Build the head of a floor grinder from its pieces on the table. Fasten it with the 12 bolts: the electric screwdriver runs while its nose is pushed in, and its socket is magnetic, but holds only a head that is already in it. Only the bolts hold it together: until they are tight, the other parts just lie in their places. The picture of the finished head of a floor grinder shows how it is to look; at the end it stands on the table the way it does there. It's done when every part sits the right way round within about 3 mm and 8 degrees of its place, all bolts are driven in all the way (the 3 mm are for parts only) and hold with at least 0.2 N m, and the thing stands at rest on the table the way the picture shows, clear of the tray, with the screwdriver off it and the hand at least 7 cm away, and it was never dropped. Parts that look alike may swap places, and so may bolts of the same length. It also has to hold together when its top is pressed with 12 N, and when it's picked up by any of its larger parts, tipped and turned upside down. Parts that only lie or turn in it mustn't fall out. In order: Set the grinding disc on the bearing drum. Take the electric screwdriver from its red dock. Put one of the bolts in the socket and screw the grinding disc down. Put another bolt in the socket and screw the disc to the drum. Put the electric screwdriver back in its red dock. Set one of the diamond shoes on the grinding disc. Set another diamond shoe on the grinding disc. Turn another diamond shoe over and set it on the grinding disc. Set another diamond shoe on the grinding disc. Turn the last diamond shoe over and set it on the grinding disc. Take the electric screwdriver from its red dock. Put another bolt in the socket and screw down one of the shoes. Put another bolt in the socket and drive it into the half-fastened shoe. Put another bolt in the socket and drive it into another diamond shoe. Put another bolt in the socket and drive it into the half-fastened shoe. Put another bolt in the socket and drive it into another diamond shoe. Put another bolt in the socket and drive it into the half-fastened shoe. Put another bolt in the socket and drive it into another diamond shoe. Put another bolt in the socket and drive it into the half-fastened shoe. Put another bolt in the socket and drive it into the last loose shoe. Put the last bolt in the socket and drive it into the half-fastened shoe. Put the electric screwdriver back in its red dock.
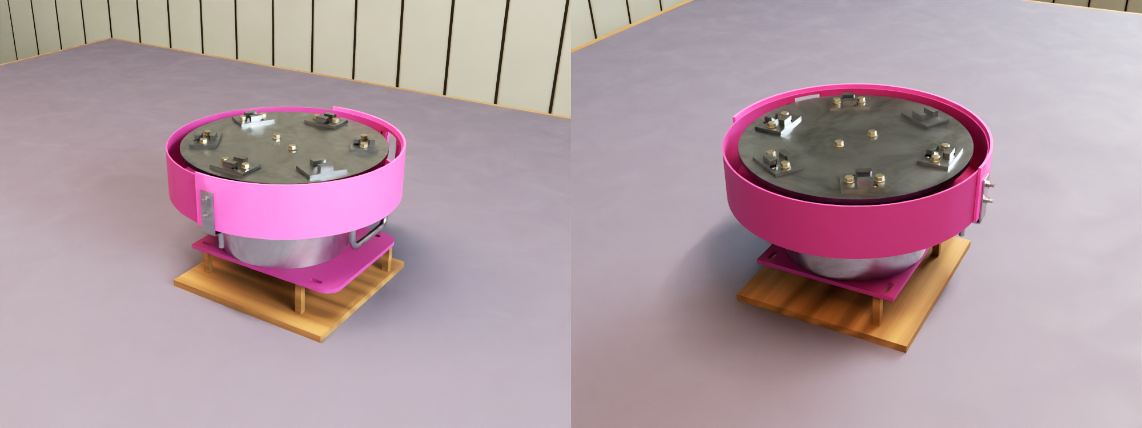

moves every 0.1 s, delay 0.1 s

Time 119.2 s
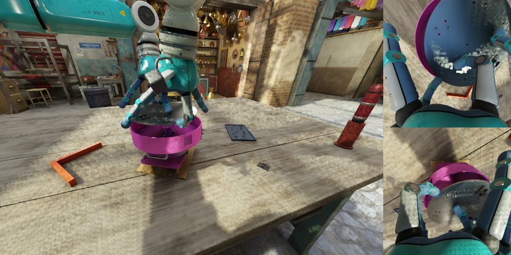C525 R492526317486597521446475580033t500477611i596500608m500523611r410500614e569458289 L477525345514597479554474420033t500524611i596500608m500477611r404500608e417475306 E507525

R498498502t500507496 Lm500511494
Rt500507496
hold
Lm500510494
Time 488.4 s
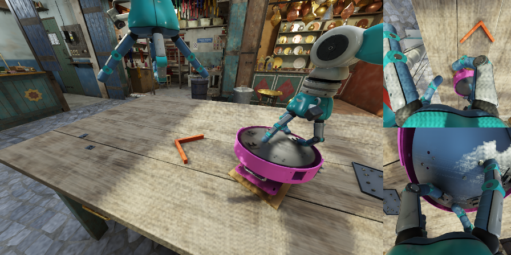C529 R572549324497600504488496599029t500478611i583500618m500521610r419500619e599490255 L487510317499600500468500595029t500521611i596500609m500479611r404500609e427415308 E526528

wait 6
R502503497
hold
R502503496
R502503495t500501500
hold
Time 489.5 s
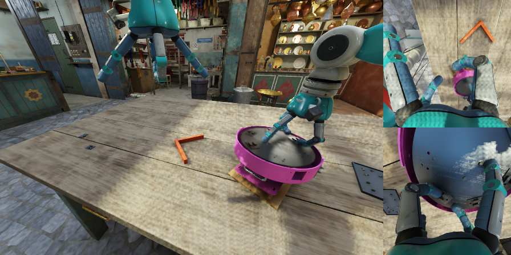C529 R572549324498600504488496599030t500478611i583500618m500521610r419500619e599490254 L487510317499600500468500595029t500521611i596500609m500479611r404500609e428415308 E526528

R502503495
Ri489500506
R502503496
hold
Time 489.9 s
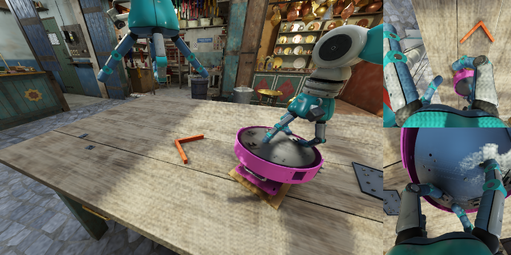C529 R573549323498600504488496599029t500479611i583500618m500521610r419500619e600490254 L487510317499600500468500595029t500521611i596500609m500479611r404500609e427415308 E526528

Rt500499500
hold
Ri489500505
hold
R502503497
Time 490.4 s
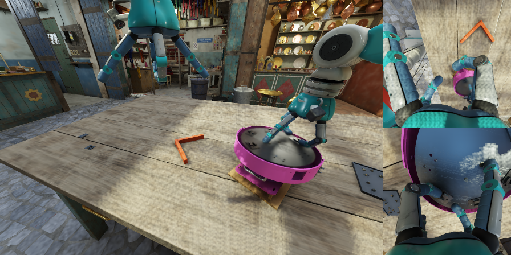C529 R573549323497600504488496599030t500478611i583500618m500521610r419500619e600490254 L487510317499600500468500595029t500521611i596500609m500479611r404500609e427415308 E526528

hold
hold
hold
hold
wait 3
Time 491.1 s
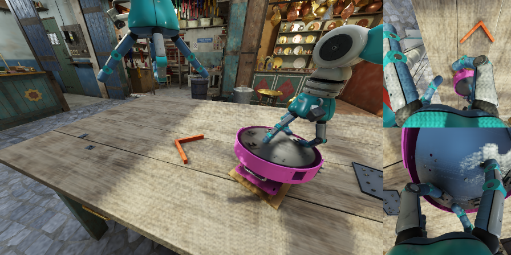C529 R573549323498600504488496599030t500478611i583500618m500521610r419500619e600490254 L487510317499600500468500595029t500521611i596500609m500479611r404500609e428415308 E526528

hold
Rt500501500
hold
hold
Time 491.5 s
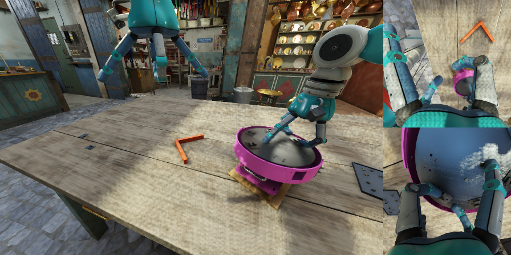C529 R573549323498600504488496599029t500478611i583500618m500521610r419500619e600490254 L487510317499600500468500595029t500521611i596500609m500479611r404500609e428415308 E526528

hold
hold
hold
Rt500499500
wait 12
Rt500501500
hold
hold
hold
hold
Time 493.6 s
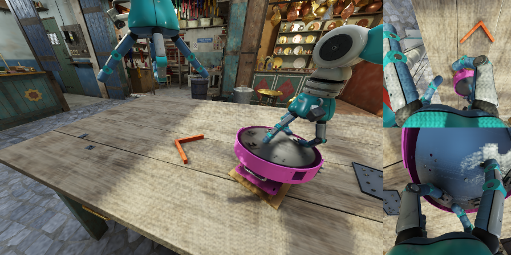C529 R573549323498600504488496599029t500479611i583500618m500521610r419500619e600490254 L487510317499600500468500595029t500521611i596500609m500479611r404500609e428415308 E526528

hold
Rt500499500
hold
Ri489500506
R502502497
R501500497
R501498497
R502497497i490500505
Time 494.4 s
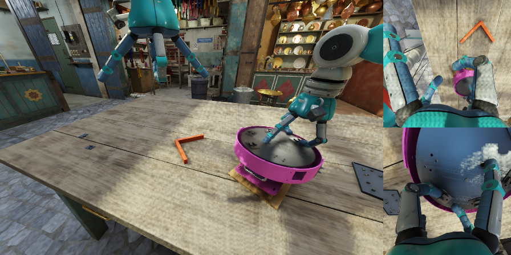C529 R573549323498600504488496599030t500478611i582500619m500521610r419500619e600490254 L487510317499600500468500595029t500521611i596500609m500479611r404500609e427415308 E526528

R502496498
Ri491500504
hold
hold
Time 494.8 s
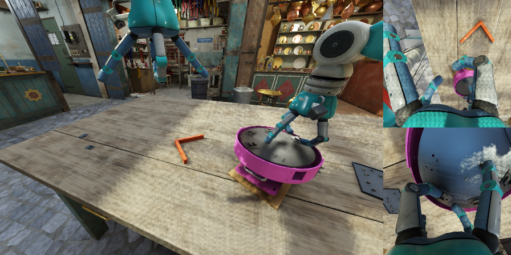C529 R573548323499600504488496599030t500478611i580500620m500521610r419500619e600489254 L487510317499600500468500595029t500521611i596500609m500479611r404500609e427415308 E526528

Ri493500503
Rt500501499
R502500500499499499500i494500503
R501500503496497500500i495500502
R501500505495495500500i496500502
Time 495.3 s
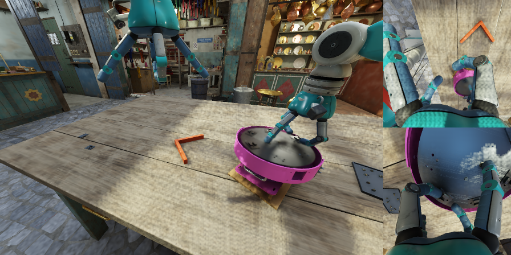C529 R573548323499600502487498599029t500478610i580500620m500521610r419500619e600489254 L487510317499600500468500595029t500521611i596500609m500479611r404500609e427415308 E526528

hold
Ri497500501
Ri498500501
Rt500500501i499500501
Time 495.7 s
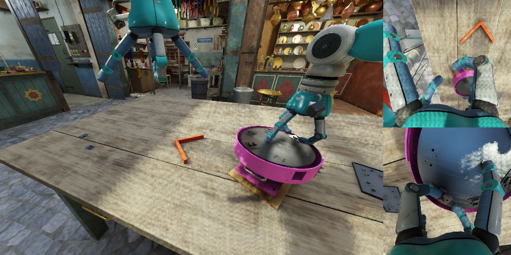C529 R573548325498600499483501599029t500478610i580500620m500521610r419500619e596489257 L487510317499600500468500595029t500521611i596500609m500479611r404500609e427415308 E526528

hold
Ri499500501
hold
hold
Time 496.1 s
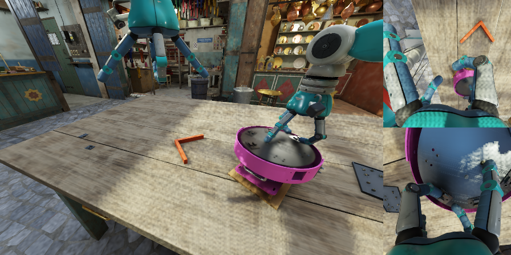C529 R573548324499600499483501599029t500478611i581500619m500521610r419500619e596489257 L487510317499600500468500595029t500521611i596500609m500479611r404500609e427415308 E526528

Ri499500500
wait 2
R499499500
R499500500i499500500
R499500500i500500499
R499501499
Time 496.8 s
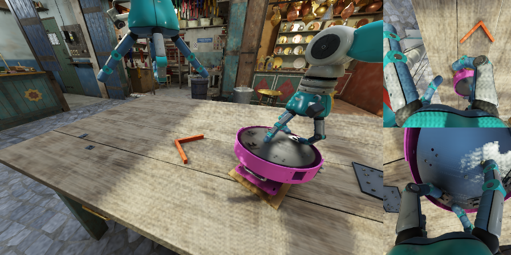C529 R573549325499600499483501599029t500478611i582500619m500521610r419500619e596489257 L487510317499600500468500595029t500521611i596500609m500479611r404500609e427415308 E526528

R499501499
R499501500t500499499i501500500
Ri502500500
Rt500499500
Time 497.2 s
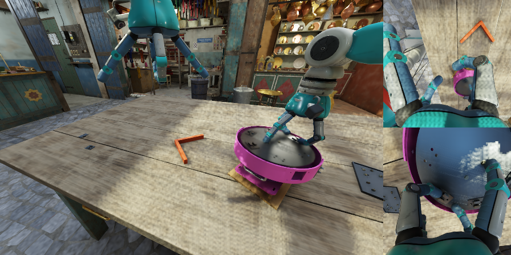C529 R573549325498600499483501599029t500478611i583500617m500521610r419500619e595489257 L487510317499600500468500595029t500521611i596500609m500479611r404500609e427415308 E526528

Ri499500501
Ri497500502
Ri496500503
Rt500501500
